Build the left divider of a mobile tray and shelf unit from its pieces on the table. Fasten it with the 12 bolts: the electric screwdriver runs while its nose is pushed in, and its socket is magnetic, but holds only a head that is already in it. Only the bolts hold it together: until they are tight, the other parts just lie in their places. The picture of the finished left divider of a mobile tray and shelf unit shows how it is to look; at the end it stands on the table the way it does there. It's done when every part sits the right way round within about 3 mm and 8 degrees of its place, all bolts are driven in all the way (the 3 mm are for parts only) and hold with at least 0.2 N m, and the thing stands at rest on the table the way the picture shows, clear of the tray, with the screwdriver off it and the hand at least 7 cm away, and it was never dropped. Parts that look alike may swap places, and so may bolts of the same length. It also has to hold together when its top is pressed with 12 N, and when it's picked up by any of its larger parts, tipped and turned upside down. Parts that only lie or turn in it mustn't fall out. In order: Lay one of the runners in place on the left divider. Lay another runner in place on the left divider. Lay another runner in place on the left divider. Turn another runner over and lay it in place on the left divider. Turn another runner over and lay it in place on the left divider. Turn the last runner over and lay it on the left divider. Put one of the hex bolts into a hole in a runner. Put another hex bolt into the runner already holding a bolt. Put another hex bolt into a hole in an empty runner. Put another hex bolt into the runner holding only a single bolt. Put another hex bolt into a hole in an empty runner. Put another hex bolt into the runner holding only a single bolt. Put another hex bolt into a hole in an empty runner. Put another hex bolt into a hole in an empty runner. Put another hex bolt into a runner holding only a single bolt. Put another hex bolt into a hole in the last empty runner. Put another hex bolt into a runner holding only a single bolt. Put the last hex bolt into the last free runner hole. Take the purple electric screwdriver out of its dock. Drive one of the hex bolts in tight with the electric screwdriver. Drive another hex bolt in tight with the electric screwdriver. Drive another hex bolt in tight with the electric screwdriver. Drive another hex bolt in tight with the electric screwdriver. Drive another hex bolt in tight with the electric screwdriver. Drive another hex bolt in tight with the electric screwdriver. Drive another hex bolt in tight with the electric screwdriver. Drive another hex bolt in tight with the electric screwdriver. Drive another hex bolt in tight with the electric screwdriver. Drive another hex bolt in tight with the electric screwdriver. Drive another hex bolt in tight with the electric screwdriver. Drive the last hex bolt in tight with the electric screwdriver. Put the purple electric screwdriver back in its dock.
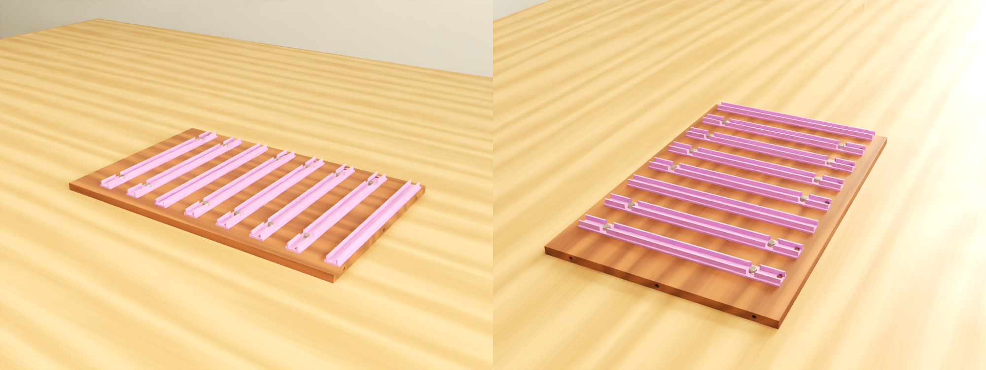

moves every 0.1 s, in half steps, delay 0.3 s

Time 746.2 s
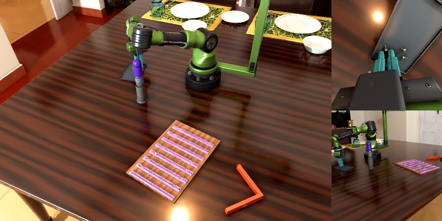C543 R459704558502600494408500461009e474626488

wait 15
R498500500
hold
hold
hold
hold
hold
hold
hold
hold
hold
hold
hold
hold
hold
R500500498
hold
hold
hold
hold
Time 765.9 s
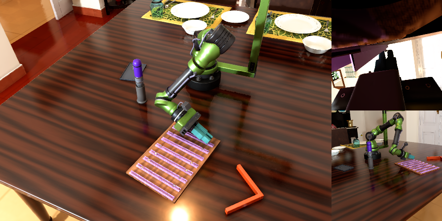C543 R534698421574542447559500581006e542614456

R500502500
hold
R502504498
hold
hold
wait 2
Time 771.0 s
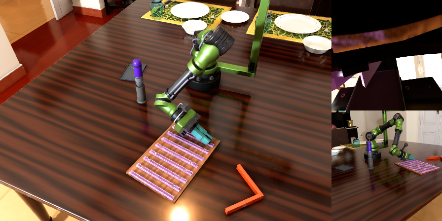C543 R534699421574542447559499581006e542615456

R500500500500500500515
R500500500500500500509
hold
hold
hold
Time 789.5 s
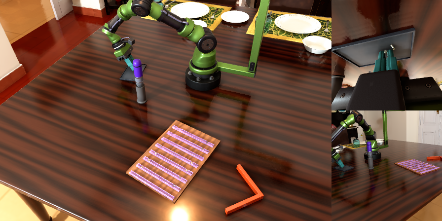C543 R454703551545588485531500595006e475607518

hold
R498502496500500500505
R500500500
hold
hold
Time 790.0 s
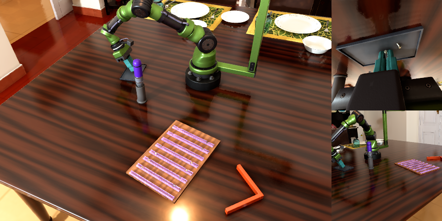C543 R453703548545588485531500595006e475607515

R500500500
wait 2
R500498500
R500494500500500500513
R500488500
R500486500
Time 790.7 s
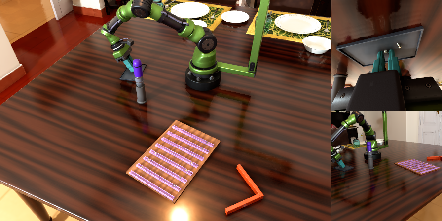C543 R453703548545588485531500595011e475607515

R500488500
hold
hold
hold
hold
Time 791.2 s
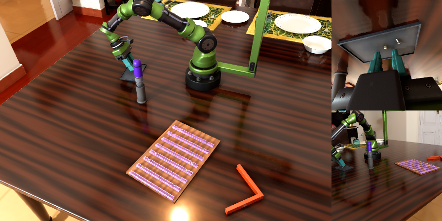C543 R453700548545588485531500595024e476605515

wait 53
R500498500
R500492500502498504500
R500484504503492512505
R501480510507484522500
R503484518508476535500
R504494526509468547500
R504504528509464553497
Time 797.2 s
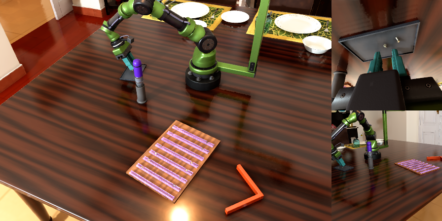C543 R453699549542590487529500596024e478603515

R502516524505468546500
R501520520502476534500
R499518514501486522507
R500512508501494512500
hold
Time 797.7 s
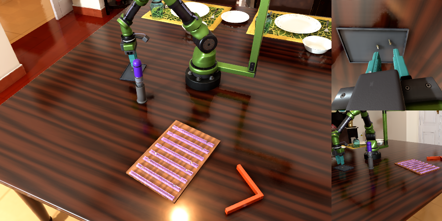C543 R454698554505600500502500600029e494588516

hold
hold
hold
hold
hold
hold
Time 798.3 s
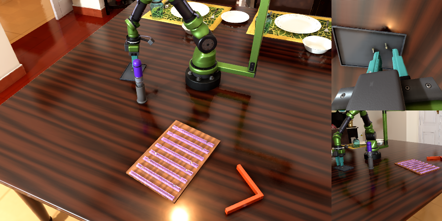C543 R454701556494600500495500600026e496587520

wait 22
R500504502500496500490
R500510502498490500500e490506501
R500514502498490500500
R502514502500494500500
R500512502e488508493
R502510500
R500506500
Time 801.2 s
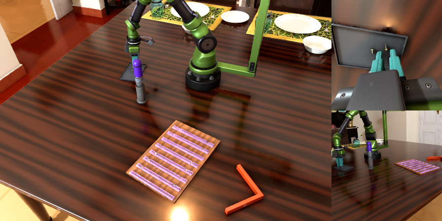C543 R454703557494600499490501599016e494588521

R500504500
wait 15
R500502498500500500494
hold
hold
hold
hold
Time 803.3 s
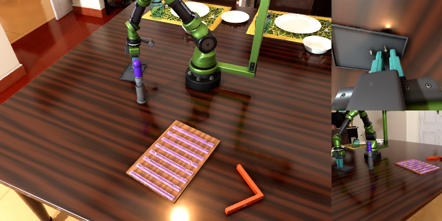C543 R454705557495600499489500599016e492589520

R500500500
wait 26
R498500500
R498498500
hold
R500498500
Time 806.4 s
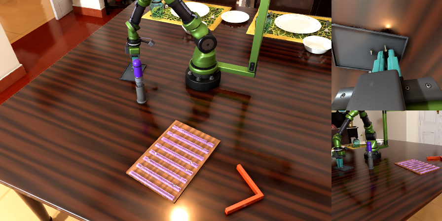C543 R454705557495600499489500599010e492589520

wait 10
R500500500500500500497
hold
hold
R500500500500500500509
hold
R500500500500500500497
hold
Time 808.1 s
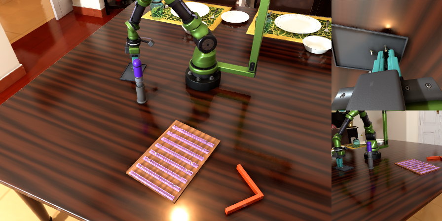C543 R454704557495600499489500599010e493589520

R500500500500500500497
hold
hold
hold
hold
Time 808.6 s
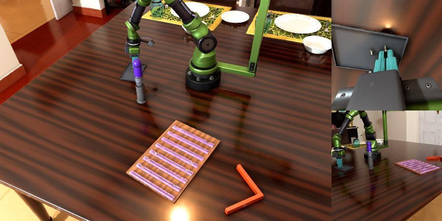C543 R454704557495600499489500599005e493589520

R500500500500500500509
hold
R500500500500500500509
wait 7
R500502500
hold
hold
hold
hold
hold
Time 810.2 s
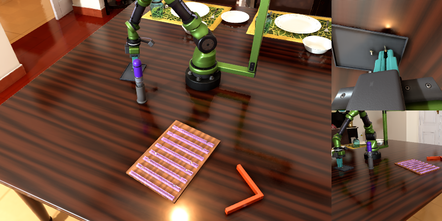C543 R454704557494600499489500599006e492589520

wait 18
R500500500500500500504
R500496498
R500490494500498498500
R495482482500492496500
R490474467500484492500
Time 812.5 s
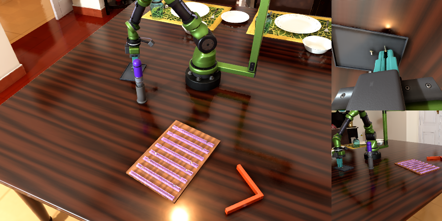C543 R454704557495600499489500599006e492589520

R483470445503474488500
R477470424505466484500
R473472414507460480500
R471476412507456478500
R470482408509456481500
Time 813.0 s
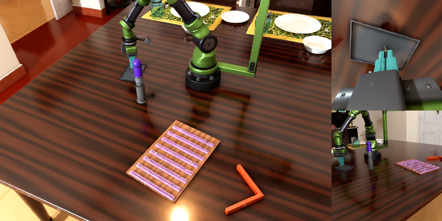C543 R452698548501600501475500597005e495587515

R470486402511456481500
R468488400513456481500
R468488402513456483500
R470490404515454485500
R470494402517454487500e492542439
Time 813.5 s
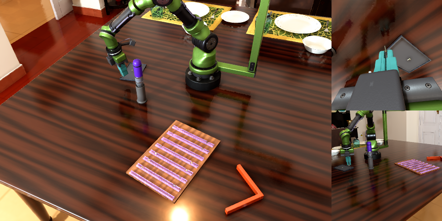C543 R444693523517598514439500579005e496591502

R474498398517456487500
R482502399519456489500
R494502399519456491500
R506500400520456493500
R522500403520456493500
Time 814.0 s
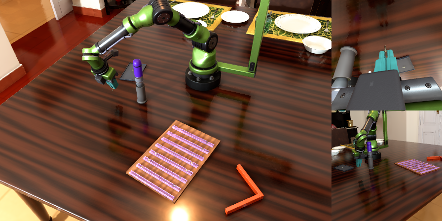C543 R436691497520591536412500548005e493601486

R536500410520456495500
R551498419520456497500
R562498430520458499500
R572498440520460501500
R577496447520460501500
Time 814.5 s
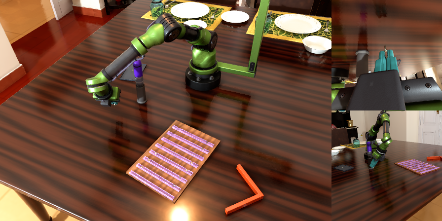C543 R442691471505581558400500509005e499610472

R579498451522458503500e584496471
R577500451520458505500
R577502453520460507500
R577502453520462507500
R579506453517460509500
